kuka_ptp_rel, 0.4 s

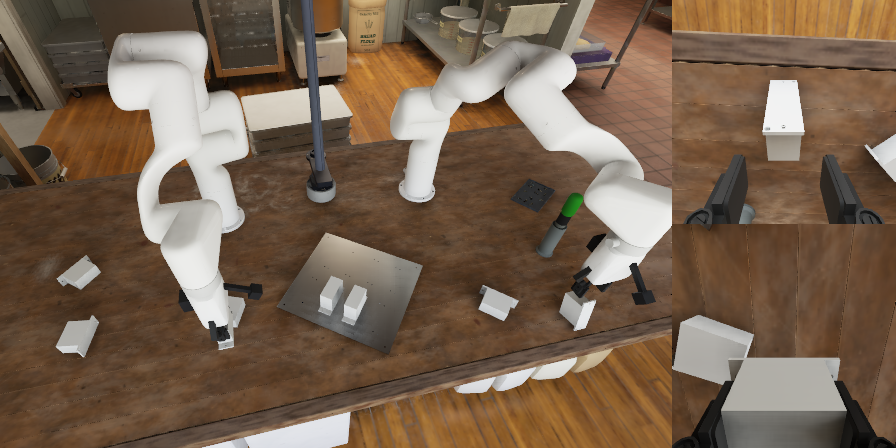R joints 14 5 -14 133 5 42 -94, 499 -326 864, -1 3 -100, 100 0 -1, 66. L joints 8 33 -35 94 21 59 -31, 613 532 890, 0 0 -100, 4 -100 0, 55. Camera 989 -171 1624, -68 16 -71, 22 98 0

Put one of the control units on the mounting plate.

R: PTP_REL {A1 6.33, A2 -2.88, A3 5.01, A4 2.07, A5 -1.15, A6 0.49, A7 25.37}
R: GRIP(56.2)
